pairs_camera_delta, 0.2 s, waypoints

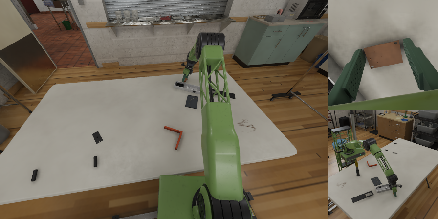R 211 -309 1269, -14 58 80, 59 -60 54, 62. Base. Head 2 48. Camera 747, 0 -67 -74

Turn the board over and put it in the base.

position x=+0 y=-1 z=-1 rotation rx=+0.2 ry=-0.8 rz=+0.1 grip=-14 | base forward=+0 left=+0 turn_left=+0.0
